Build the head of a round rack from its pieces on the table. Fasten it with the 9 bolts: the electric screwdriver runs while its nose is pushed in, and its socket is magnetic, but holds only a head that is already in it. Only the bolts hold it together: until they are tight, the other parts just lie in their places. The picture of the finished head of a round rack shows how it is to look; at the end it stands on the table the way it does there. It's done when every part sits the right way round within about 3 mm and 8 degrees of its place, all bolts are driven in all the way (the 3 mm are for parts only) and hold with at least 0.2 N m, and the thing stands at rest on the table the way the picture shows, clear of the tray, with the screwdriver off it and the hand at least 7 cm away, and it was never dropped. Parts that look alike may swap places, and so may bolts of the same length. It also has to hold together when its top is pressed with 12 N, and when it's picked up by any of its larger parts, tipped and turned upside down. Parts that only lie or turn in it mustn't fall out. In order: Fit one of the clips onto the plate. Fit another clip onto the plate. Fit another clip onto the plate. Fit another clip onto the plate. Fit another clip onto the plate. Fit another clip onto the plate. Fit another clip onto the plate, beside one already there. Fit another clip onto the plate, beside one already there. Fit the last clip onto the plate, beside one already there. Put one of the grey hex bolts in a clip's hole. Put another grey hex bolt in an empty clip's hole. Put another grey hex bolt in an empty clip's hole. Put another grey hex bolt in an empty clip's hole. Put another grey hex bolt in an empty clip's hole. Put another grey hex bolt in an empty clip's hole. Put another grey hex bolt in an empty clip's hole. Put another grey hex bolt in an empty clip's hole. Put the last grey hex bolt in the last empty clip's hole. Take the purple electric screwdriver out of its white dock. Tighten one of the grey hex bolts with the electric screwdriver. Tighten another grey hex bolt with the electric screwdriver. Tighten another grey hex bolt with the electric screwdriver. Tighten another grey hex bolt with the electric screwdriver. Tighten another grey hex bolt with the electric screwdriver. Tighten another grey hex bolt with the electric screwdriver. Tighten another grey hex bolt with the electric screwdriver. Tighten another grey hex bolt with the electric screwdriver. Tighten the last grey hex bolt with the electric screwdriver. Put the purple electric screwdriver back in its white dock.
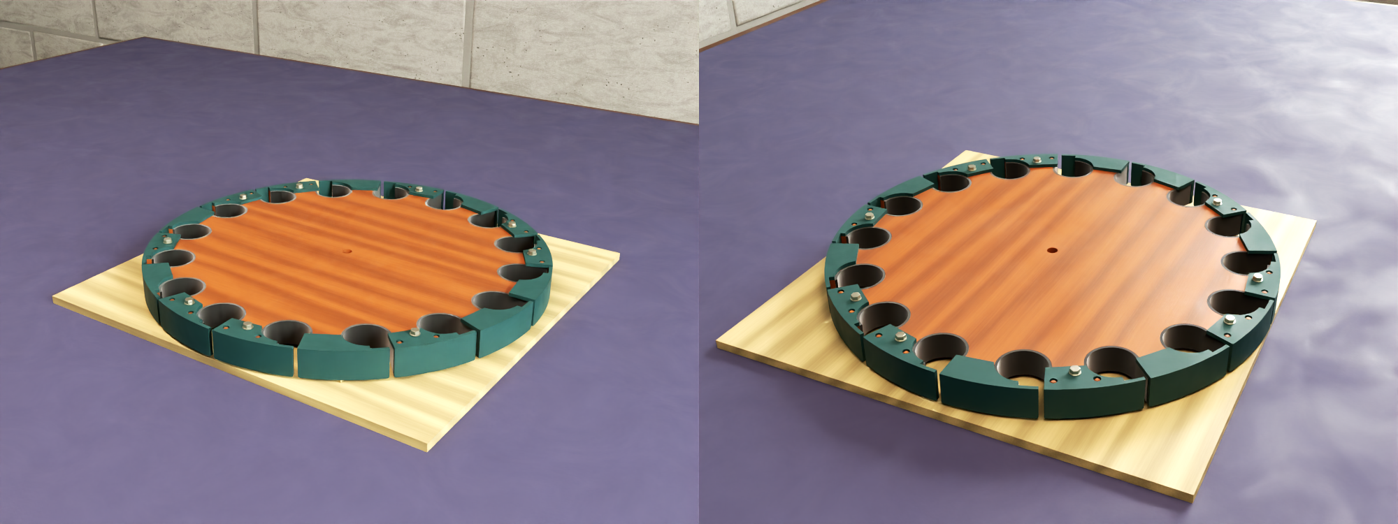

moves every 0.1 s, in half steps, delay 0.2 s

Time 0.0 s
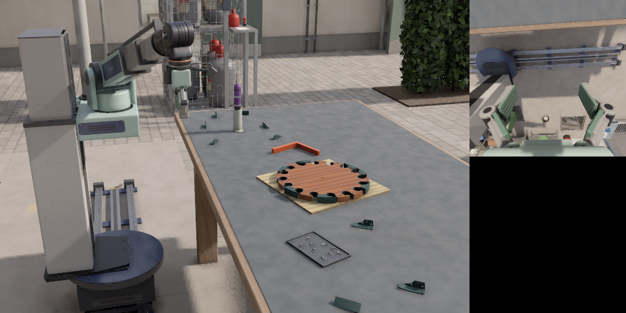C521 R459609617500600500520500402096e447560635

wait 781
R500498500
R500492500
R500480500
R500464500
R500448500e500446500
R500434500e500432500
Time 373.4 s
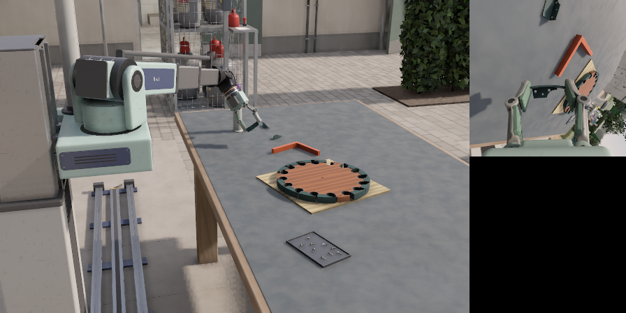C521 R520659740552576462580441490056e483611740

R632510446449462528500
R634516454448464531500
R633520456448464531500
R633526459448464533500
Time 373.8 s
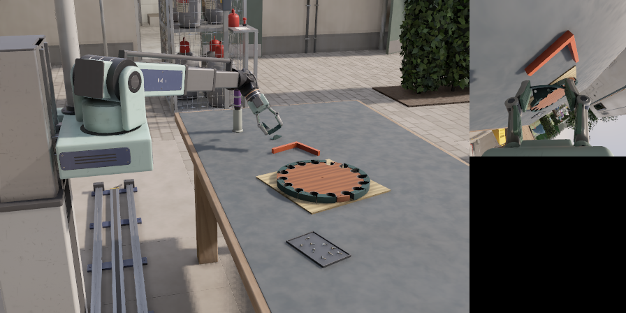C521 R541660730550572451587456523056e504614738

R627530462449464535500
R617540468455470534500
R600546475464476526500
R568550483477484517500
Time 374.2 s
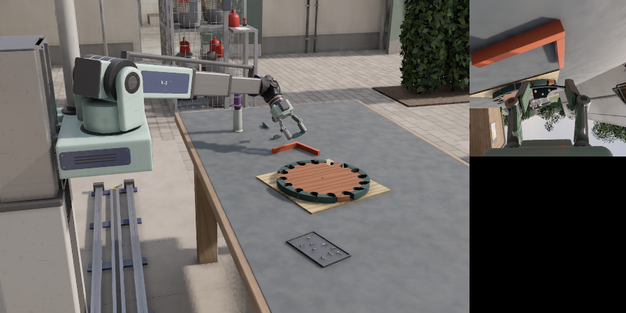C521 R562664723547565441585484550056e525622739

R537546489
R515532494496496505500
hold
R502506499
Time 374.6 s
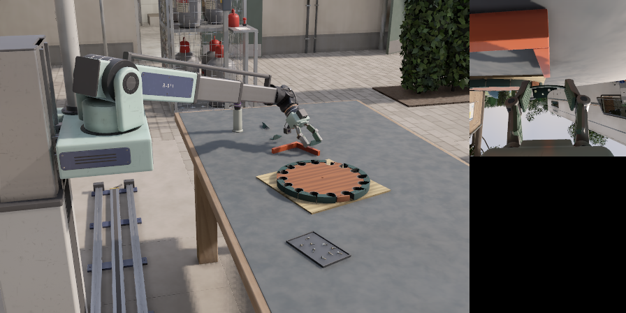C521 R574672720546562436581499558056e533630739

R500502500500500500500
hold
hold
hold
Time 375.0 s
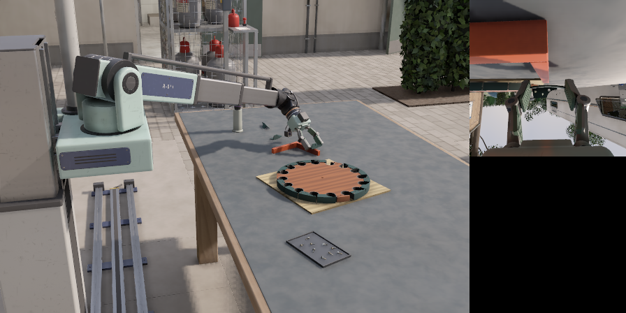C521 R574673720546562436581500558056e534631739

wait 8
R500502500
R498506501503500501500
R499508503505500502500
R499508503
R501508502
R500504500
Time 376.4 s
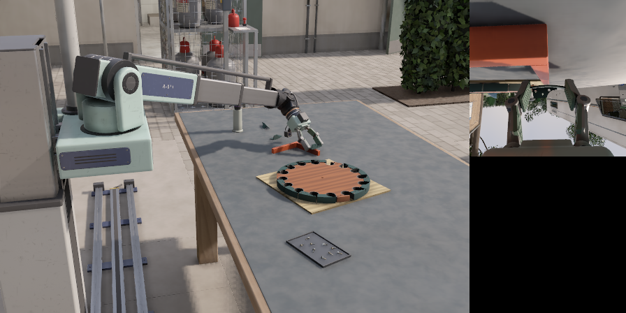C521 R574674720545563437581500558056e534631738

R500502500500500500516
hold
hold
hold
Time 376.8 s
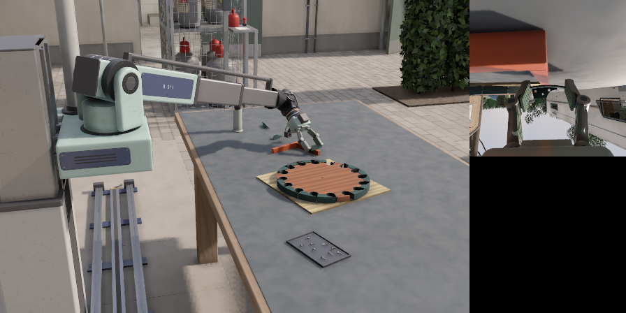C521 R574674720545564438581499558056e534631738

hold
hold
hold
hold
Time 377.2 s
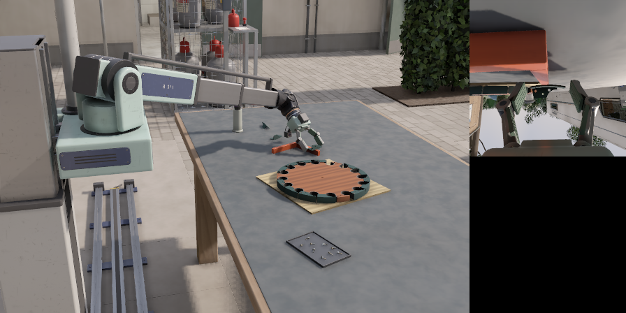C521 R574674720545564438581499558072e534631738

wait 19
R500500500504500503500
R500500500510500506500
R501498497517500514500
R501498497523500517500
R503496496528500521500
R503494496531500524500
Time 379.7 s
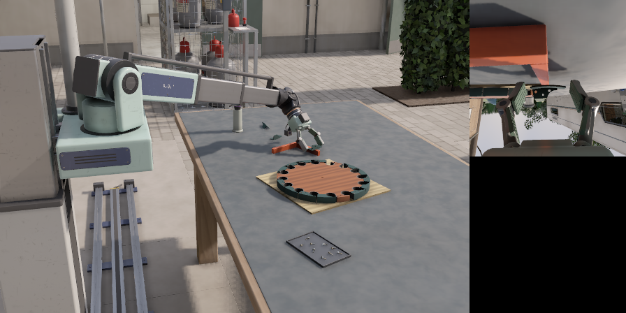C521 R574674720542571443581500558072e536628735

R503494496534500525500
R501496497534500525500
R504496498534500525500
R505496497534500525500
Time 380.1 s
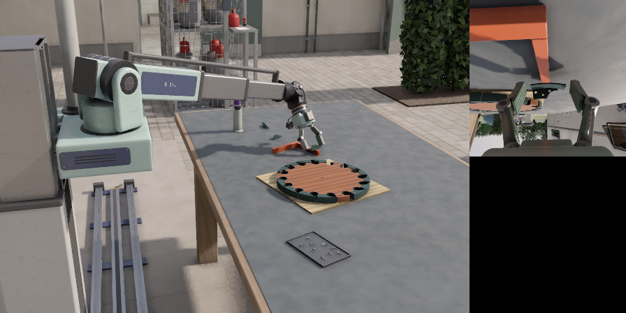C521 R574674720531585457581500558072e541620727

R504498498534500525500
R503498496534500525500
R503498496535500526500
R503496494535500526500
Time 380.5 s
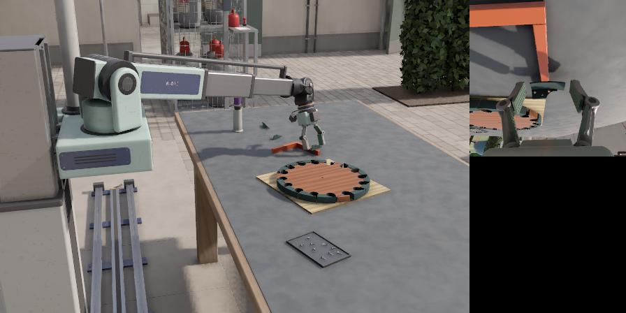C521 R575673719518595475581500558072e547615718

R504498495537500525500
R503498494534500525500
R503500496534500525500
R504500495534500525500
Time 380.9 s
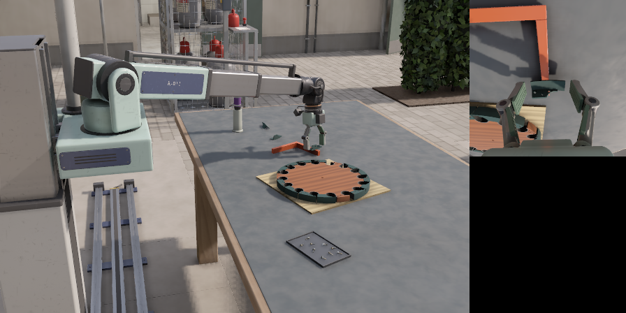C521 R575673718504600494581500558072e555612707

R504500498534500525500
R503500496534500525500
R503498496534500525500
R502498495535500526500
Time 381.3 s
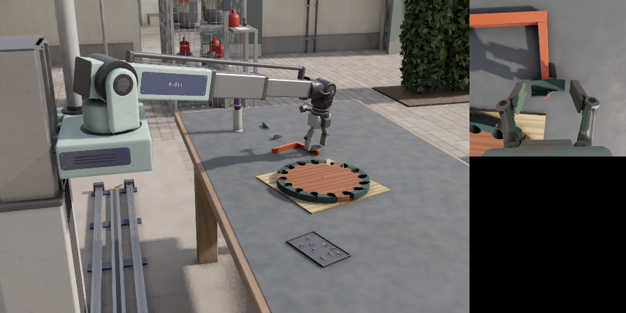C521 R576673718490599513581500558072e562612697

R503498494535500526500
R504500495534500525500
R504502495534500525500
R503502496534500525500
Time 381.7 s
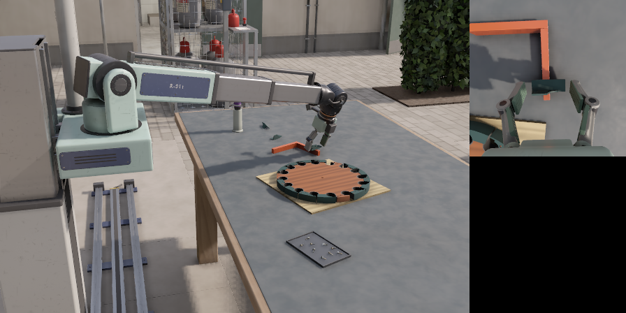C521 R576673717476592532581501558072e570616687

R503504496533500523500
R504502498530500522500
R504500498526500518500
R502500499518500513500
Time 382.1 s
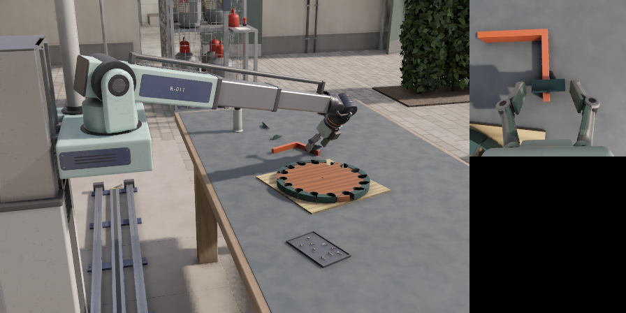C521 R576673717465580548581500559072e576622678

R500500500511500508500
R499500498505500504481
hold
hold
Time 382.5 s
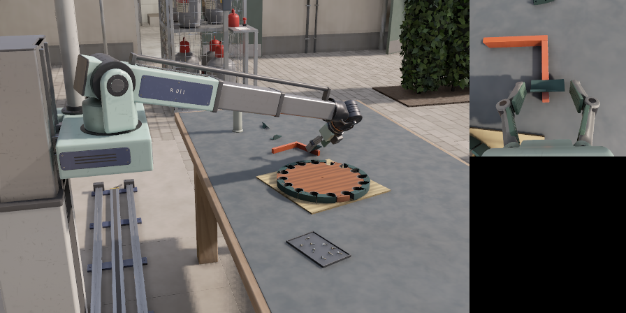C521 R577673717460574555581500559072e579625675

hold
hold
hold
R500500500500500500495
hold
